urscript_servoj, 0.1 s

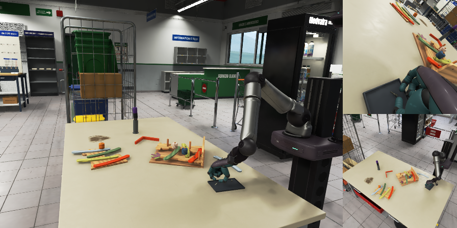R joints 7 58 33 96 92 -62 -44, 578 38 12, 2 -2 -100, 51 -86 3, 4, tips 17 33 106, 18 61 108, 7 44 74, -10 40 66, -22 39 59. Torso joints 643. Base. Camera 1181 916 573, -37 -90 -22, -93 37 3
servoj([0.1304, 1.0074, 0.5713, 1.6793, 1.6054, -1.0765, -0.7628])
rq_move(243)
set_thumb([0.017, 0.033, 0.106])
set_index([0.018, 0.061, 0.108])
set_middle([0.007, 0.044, 0.074])
set_ring([-0.010, 0.040, 0.066])
set_little([-0.022, 0.039, 0.059])
set_torso([0.643])
set_base([0.000, 0.000, 0.0000])

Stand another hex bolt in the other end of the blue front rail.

servoj([0.1224, 1.0318, 0.5637, 1.6549, 1.6032, -1.0782, -0.7598])
set_thumb([0.018, 0.033, 0.106])
set_middle([0.007, 0.044, 0.073])
